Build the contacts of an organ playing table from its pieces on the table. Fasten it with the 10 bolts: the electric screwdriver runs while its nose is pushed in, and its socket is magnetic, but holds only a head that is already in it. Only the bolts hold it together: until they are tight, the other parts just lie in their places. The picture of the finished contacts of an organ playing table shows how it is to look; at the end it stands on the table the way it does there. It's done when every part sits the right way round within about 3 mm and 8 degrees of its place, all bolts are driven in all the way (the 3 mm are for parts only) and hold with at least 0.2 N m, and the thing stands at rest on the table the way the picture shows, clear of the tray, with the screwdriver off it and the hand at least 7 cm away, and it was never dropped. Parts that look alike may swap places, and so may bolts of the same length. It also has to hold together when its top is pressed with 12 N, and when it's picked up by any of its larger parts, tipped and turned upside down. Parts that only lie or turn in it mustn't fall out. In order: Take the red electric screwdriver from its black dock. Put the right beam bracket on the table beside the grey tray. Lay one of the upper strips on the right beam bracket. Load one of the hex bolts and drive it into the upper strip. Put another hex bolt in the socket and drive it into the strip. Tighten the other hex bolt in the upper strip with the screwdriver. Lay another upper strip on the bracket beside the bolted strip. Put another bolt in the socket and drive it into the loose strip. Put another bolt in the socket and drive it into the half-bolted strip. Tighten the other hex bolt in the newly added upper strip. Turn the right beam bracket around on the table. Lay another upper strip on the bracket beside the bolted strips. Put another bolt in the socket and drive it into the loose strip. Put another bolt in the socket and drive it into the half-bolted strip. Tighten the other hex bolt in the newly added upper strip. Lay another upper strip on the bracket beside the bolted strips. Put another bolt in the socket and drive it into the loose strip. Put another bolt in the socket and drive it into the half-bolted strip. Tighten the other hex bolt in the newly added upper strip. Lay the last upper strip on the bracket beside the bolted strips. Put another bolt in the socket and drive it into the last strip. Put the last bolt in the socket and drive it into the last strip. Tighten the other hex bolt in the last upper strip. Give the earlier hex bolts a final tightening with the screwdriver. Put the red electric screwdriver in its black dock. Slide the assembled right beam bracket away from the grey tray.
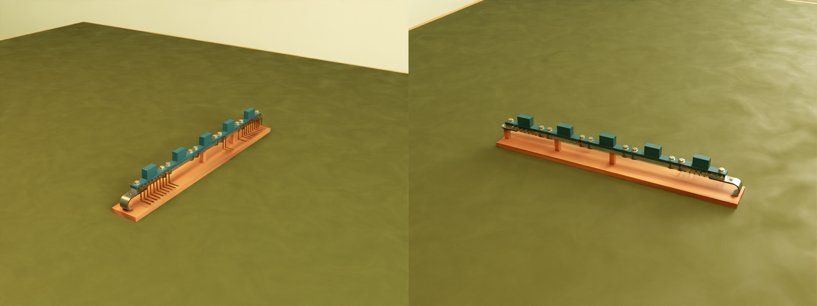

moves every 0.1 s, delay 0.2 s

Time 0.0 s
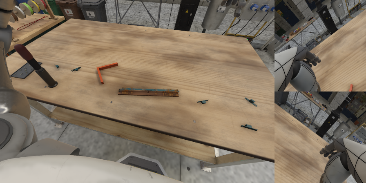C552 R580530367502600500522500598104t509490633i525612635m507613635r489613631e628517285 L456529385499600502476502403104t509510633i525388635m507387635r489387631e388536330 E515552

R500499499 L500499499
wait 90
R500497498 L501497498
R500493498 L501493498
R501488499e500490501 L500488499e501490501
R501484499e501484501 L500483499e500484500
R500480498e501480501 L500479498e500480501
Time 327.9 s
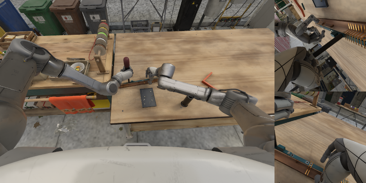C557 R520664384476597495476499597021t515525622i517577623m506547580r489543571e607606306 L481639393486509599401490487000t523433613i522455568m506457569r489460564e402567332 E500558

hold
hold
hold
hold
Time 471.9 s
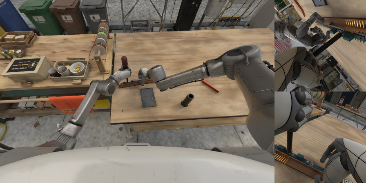C557 R506664381476597496477499597021t515525622i517576624m506547580r489544572e598572332 L478637393486507599401490487000t523432613i522455568m506457569r489459563e415637268 E500558

L500498498
hold
L501499500
L500499500
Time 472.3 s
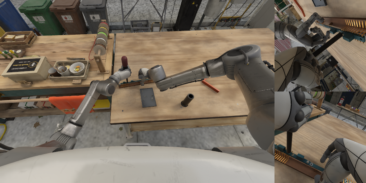C557 R506664381476597496477499597021t515525622i517576624m506547580r489544572e598572332 L478637393486506599401490487000t523432613i522455568m505457569r489459563e415637268 E500558

hold
L500498498m501497498
hold
L501499500
L500499500
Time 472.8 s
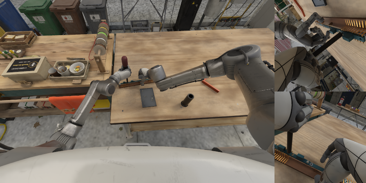C557 R506664381476597496477499597021t515525622i517576624m506547580r489544572e598572332 L478637393486506599401490487000t523432613i522455568m506457569r489459563e415637268 E500558

L499499498
Li500501500r500499498
L501499499
hold
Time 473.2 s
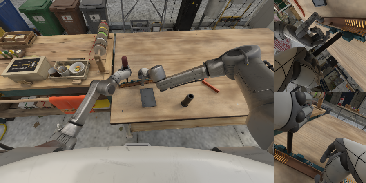C557 R506664381476597496477499597021t515525622i517576624m506547580r489544572e598572332 L478637393486506599401490487000t523432613i522455568m506457569r489459563e415637268 E500558

L500499499
hold
Lm499497498
hold
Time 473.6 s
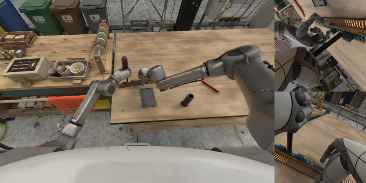C557 R506664381476597496477499597021t515525622i517576624m506547580r489544572e597572332 L478637393487506599401490487000t523432613i522455569m506457569r489459563e415637268 E500558

Li499500499
hold
hold
hold
hold
hold
Li500500499m501497498
hold
Lr500498499
hold
hold
hold
hold
hold
Lm499497498
Li500500499
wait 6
Lm501497498
hold
hold
hold
Lr499499499
Li500501500
hold
hold
hold
Lm499497498r500499499
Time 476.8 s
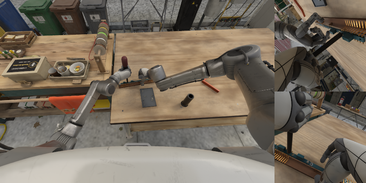C557 R506664381476597496477499597021t515525622i517576624m506547580r489544572e597572332 L478637393486507599401490487000t523432613i522455569m506457569r489459563e415637268 E500558

hold
hold
Li500500499
hold
Lr501498498
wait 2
Lm501497498
hold
L500500499
Lr499499499
L500501499
hold
L500501499
L500501499
Lm499497498
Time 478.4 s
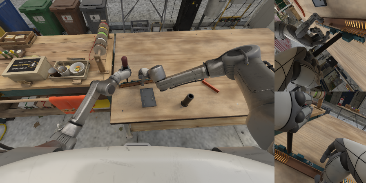C557 R506664381476597496477499597021t515525622i517576624m506547580r489544572e597572332 L478638394487507599401491487000t523432613i522455568m506457569r489460563e415637269 E500558

L500501499
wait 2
L500501498
L500502498
L500502499i499500499
Lm501497498r500498499
hold
L500502499
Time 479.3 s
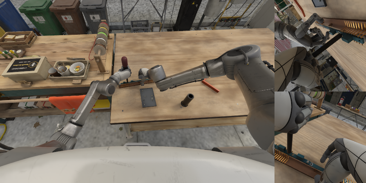C557 R506664381476597496477499597021t515525622i517576624m506547580r489544572e597572332 L478638394486507599401491487000t523432613i522455568m505457569r489459563e415637269 E500558

hold
hold
hold
hold
